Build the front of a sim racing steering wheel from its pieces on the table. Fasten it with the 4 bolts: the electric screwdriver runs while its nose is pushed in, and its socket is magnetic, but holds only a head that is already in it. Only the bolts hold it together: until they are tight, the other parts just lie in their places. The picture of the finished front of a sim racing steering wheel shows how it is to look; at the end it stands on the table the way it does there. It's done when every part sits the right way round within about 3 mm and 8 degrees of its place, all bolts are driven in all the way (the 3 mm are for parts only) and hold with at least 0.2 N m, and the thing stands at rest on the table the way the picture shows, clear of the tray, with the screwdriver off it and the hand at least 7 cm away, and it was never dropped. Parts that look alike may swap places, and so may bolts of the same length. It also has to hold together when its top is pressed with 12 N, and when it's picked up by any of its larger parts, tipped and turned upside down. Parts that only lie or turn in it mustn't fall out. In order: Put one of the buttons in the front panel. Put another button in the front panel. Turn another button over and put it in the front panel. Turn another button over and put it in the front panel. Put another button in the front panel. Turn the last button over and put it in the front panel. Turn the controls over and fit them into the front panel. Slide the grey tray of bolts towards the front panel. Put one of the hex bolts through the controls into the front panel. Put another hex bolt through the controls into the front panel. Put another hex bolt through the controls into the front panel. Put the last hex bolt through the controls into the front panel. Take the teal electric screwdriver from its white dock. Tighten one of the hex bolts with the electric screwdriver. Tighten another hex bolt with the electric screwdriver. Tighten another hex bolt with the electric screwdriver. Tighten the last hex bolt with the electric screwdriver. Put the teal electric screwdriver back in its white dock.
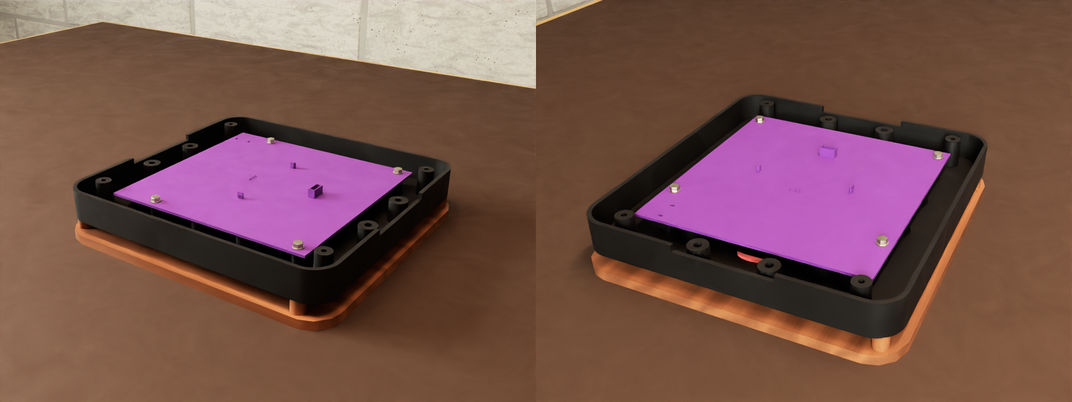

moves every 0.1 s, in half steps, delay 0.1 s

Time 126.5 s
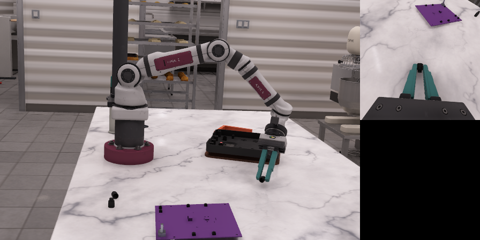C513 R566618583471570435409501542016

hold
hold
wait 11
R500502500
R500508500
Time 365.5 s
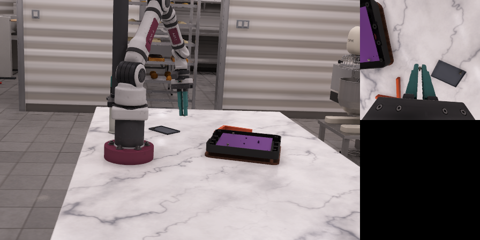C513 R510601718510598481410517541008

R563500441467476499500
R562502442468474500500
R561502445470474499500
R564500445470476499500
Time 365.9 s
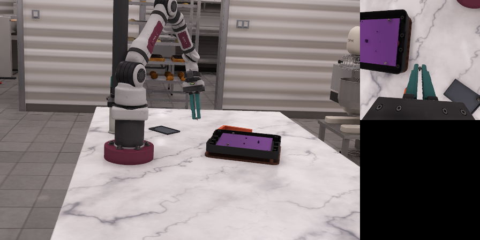C513 R523601705514592463405523520008

R568498444469476497500
R568500444470474499500
R568502444468474500500
R569500442468474500500
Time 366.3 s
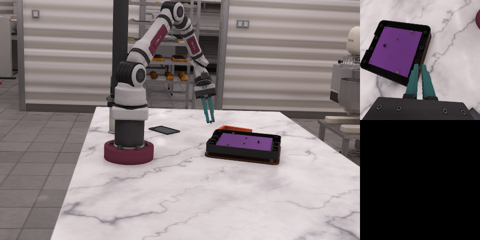C513 R536601694521583448403524498008

R571498438469474497500
R573498437470474499500
R574500435470474499500
R579500432470474499500
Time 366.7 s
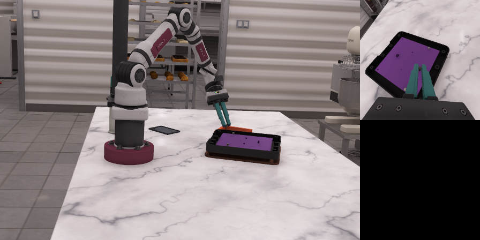C513 R551601681530570436405519477008

R581502428467472499500
R580506426468474500500
R576510424470474499500
R573514419473476500500
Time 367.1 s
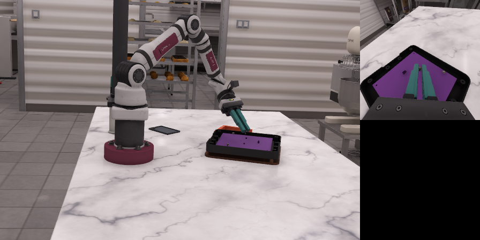C513 R567601666541556428410511457008

R572518418474476498500
R562522432477480499500
R545524453483484500500
R524522476490490500500
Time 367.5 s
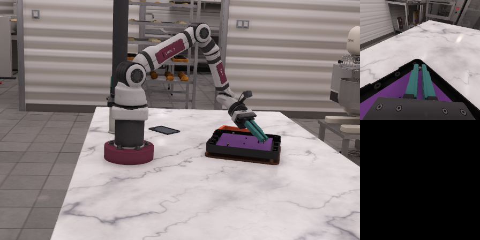C513 R580605651551544426417502444008

R511518492
R504512499
hold
hold
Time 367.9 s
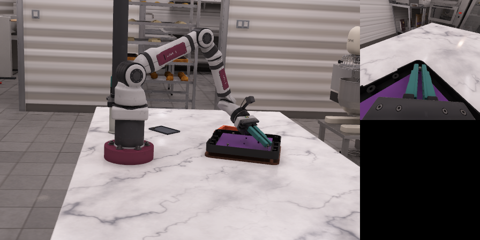C513 R583608649554542427419501441008

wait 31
R498502501
R498506504500500497500
R498508504
R500508503
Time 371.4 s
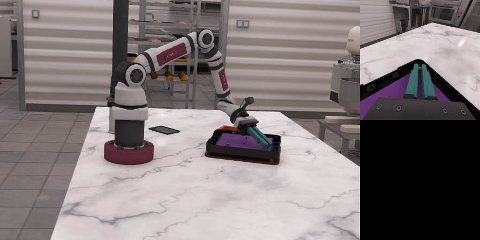C513 R582609649554541427419502441008

hold
R500504500
R500506500
R500500500500500500500
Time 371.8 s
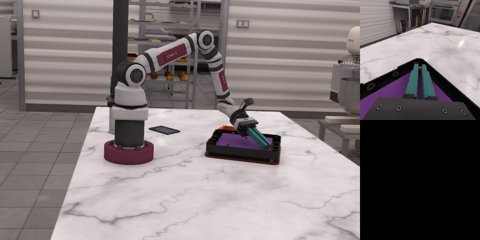C513 R582610649554541427419502441008

hold
hold
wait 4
R500496500
hold
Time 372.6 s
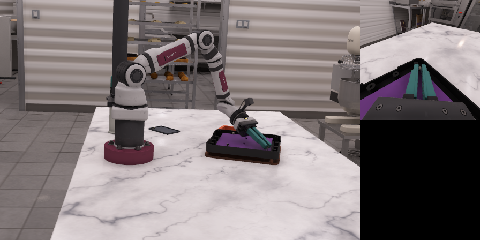C513 R582610649554541427419502441008

R500500500501500502500
hold
R501504502
R501504502
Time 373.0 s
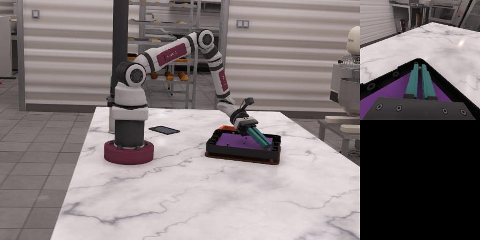C513 R582610649554542427419501441008

R500504500
R500504500
R500506500
hold
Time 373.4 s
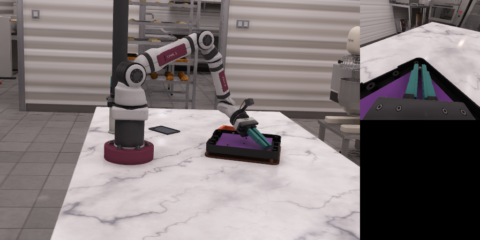C513 R583610649554542427419502441008

R500502500
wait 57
R500500500500500500515
R500500500500500500504
R500498500
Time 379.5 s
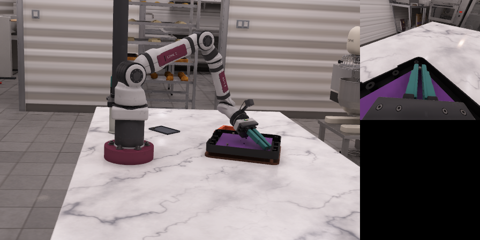C513 R583611649554542427419502441008

R500488500
R497478502
R485476518501494504500
R471478535502490510504
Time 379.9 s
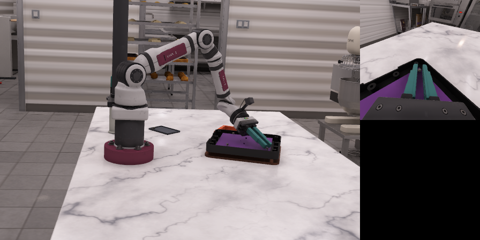C513 R582609650554542427419502441012

R453476558503484515500
R437474571505478518500
R426476576505476521500
R422480577504474524500
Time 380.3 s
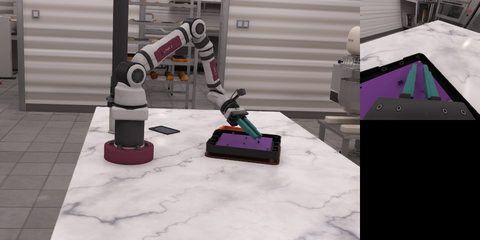C513 R573604660558549435427496432016

R419486576506472525500
R419492572507472527500
R421496568507472527500
R423498564507472527500
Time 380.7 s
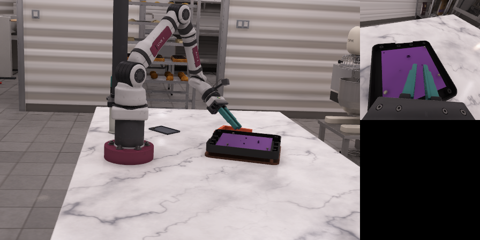C513 R557600676561561449443488418016

R423500561507472527500
R425502560507470527500
R427502559507470527500
R427500559507470527500
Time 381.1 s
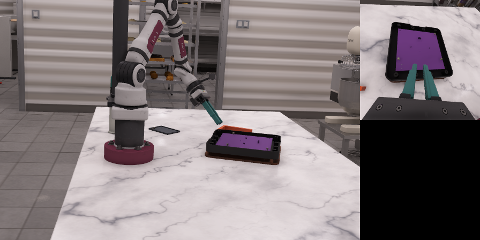C513 R541600689558573464464483408016

R428500558508470529500
R432500556508470529500
R433502554507470527500
R438504554507470527500
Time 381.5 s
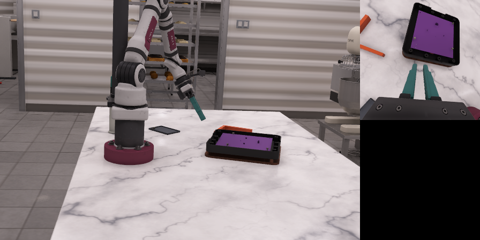C513 R526600701550584480488483402016

R439502555508470529500
R438500558508470529500
R435502560507470527500
R435504560507470527500
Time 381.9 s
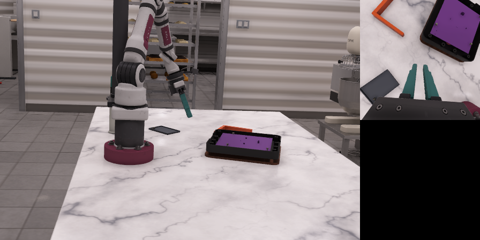C513 R514600713536593493512487402016

R437504559508470529500
R437506557508470529500
R434514559508470526500
R430524564508470526500
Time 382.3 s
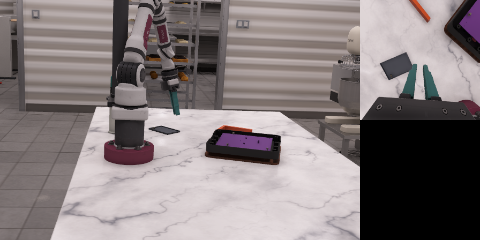C513 R500601724519598502534495406016

R427536566508470529500
R427546563508470526500
R436550555509474523500
R451546542505480518500
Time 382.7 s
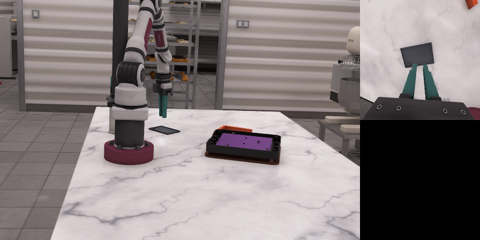C513 R486608737501600508553507415016

R471536525505488511500
R486524512503496505500
R495512503
hold
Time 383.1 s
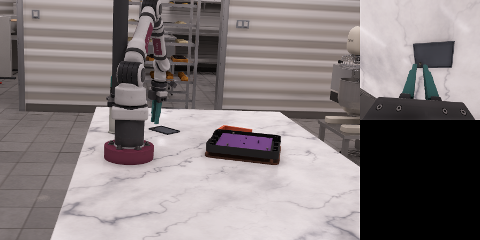C513 R479616743492599511560514421016

hold
hold
hold
hold
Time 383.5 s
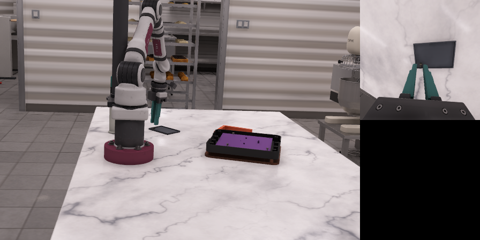C513 R479616743491599511560514421016

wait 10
R500506500
R500514500
R501520502500498500500
R501522502
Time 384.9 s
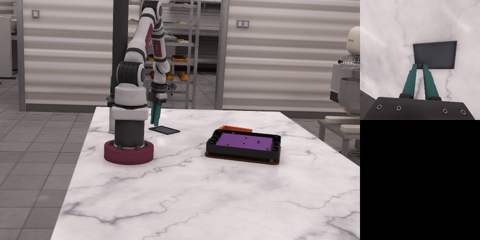C513 R479618744491599511560514421016

R500520500
R500514500501500502484
hold
R500502500
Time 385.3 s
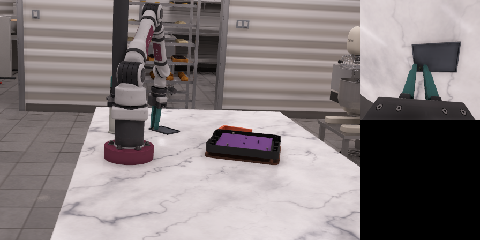C513 R479622744490599511560515422016

hold
hold
hold
hold
hold
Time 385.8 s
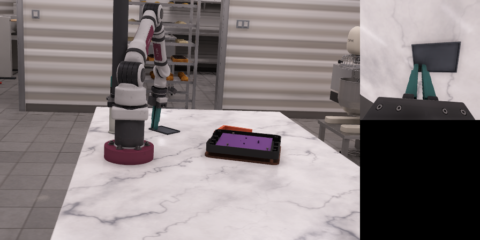C513 R479622744490599511560515422008

hold
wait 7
R499492498
R499480498
R505480497500504500500
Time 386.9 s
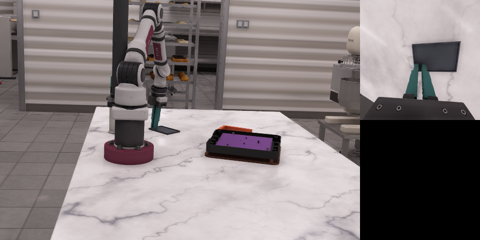C513 R478621743490599512560515422008

R514490495499510498500
R523498494499518498500
R530502491500526500500
R529506492500524500500
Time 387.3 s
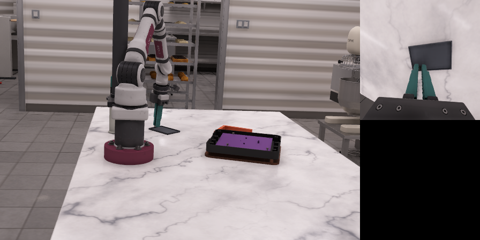C513 R482619742492599512553515416008

R524512493500518500500
R515514497499512498500
R508514497
R502508499
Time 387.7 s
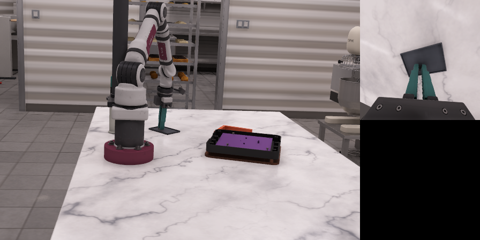C513 R486621741493599513542514410008

R500504500
hold
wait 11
R500500500500500500514
R500500500500500500508
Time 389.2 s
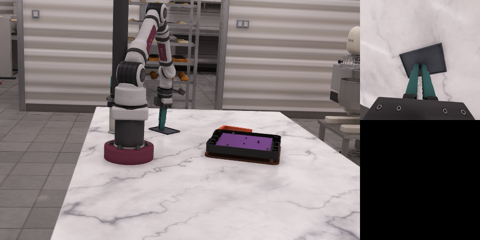C513 R486622741494599513542514410008

hold
hold
hold
hold
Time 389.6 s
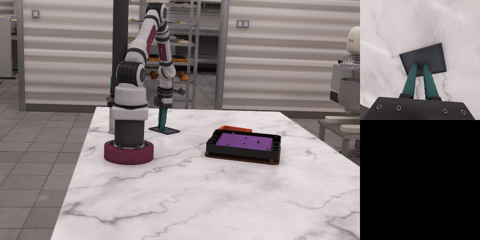C513 R486622741494599513542514410016

R500498500
R500488500
R500478500
R500478500495500503500
R500484500489498505500
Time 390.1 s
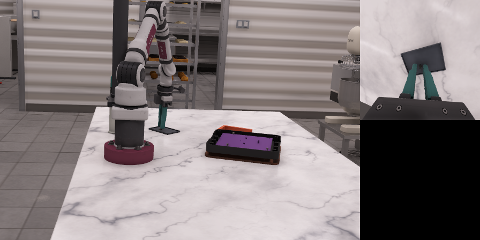C513 R486619741493599513542514410016

R501484502482498510500
R503484500478498511500
R503488500478498511500
R500496500481498508500
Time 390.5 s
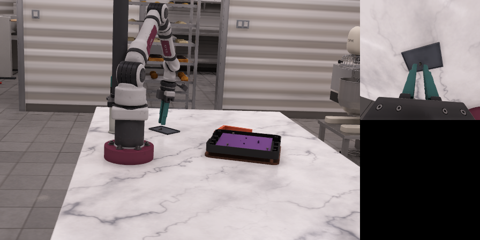C513 R487615741487599499542505410016

R500504500
R500510500497500502500
R501508502
R501504502
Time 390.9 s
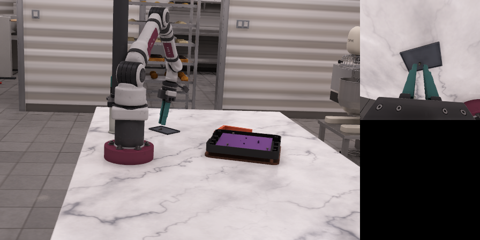C513 R487616741484598493543500410016

hold
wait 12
R500502500
R500508500500502500500
R497516500
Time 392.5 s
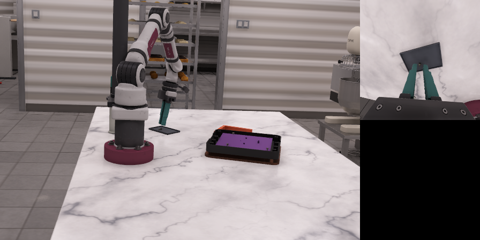C513 R487617741484598493543501410016

R497522500502502499500
R500522500502502499500
R500516500
R500510500500502500484
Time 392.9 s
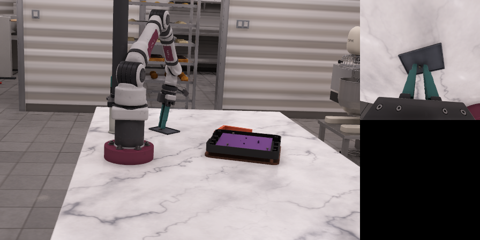C513 R486621741484598494541501409016

hold
R500502500
hold
hold
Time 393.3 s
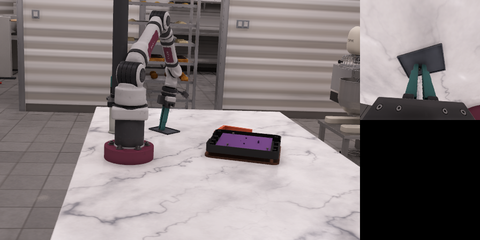C513 R486622741484598494541501409008

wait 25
R500498500
R500490500
R502478499
R513464494501502494500
R526454489501504487500
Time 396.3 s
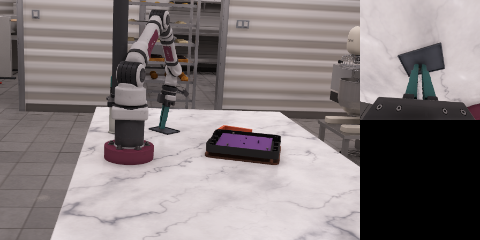C513 R487620741484599494541501409008

R543438482501506480500
R559428476502508474500
R575436471503512469500
R583452468503514466500
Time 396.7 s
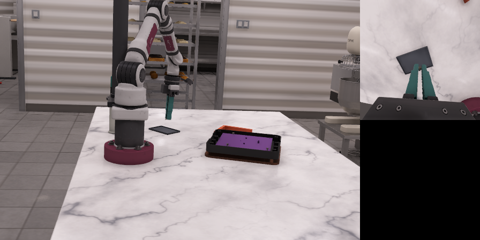C513 R495608737496600497537498407008

R588472465504514463500
R588488465502514462500
R589496467502514462500
R587498468504514463500
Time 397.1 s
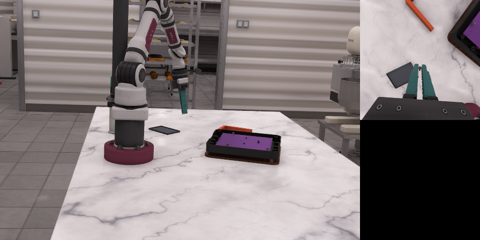C513 R512601730520598499526493404008

R584500470503512466500
R580502471504512468500
R578502472504512468500
R579500469504512468500
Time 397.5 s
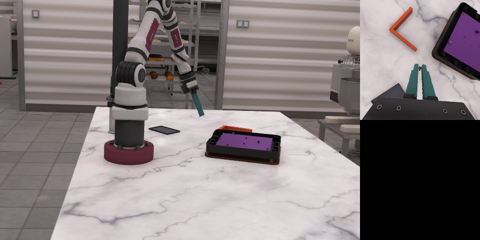C513 R530601724542591498515491402008

R582498467503510469500
R582496464503510469500
R584498463503512469500
R586498462504512468500
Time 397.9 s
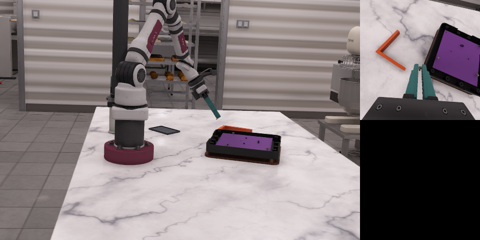C513 R546601717560580497506491401008

R590500458504512468500
R595502455504510468500
R597506454504510468500
R596512452504512468500
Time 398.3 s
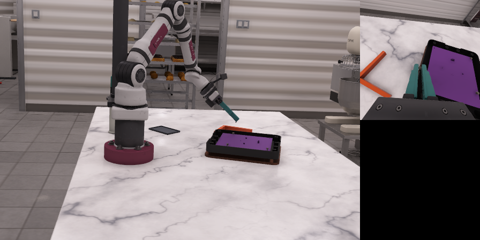C513 R565601708575566493496494400008

R598516448504512468500
R596520445504510470500
R580524451503508473500
R558526461502506479500
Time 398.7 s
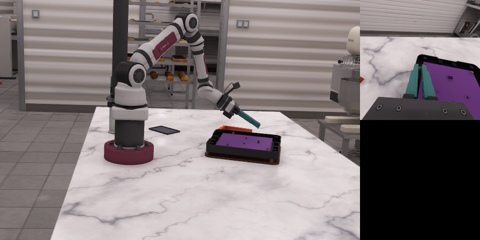C513 R585604697586549488487498401008

R533524477502504489500
R514520488
hold
hold
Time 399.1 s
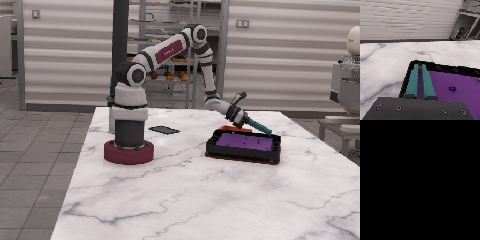C513 R593608692590541486484501401008

hold
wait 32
R500504500502500499500
R498506501
R498506501
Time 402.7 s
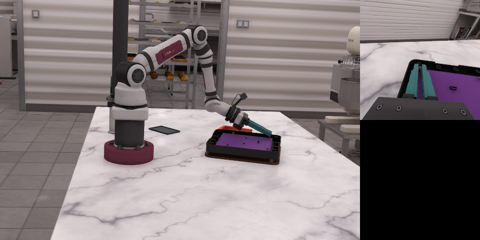C513 R593609692590541486484502401008

R500506500
R500506500
R500504500
R500504500
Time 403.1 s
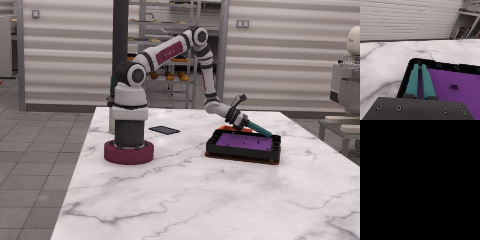C513 R593611692590541486484502401008

R500504500
hold
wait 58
R500500500500500500514
R500500500500500500504
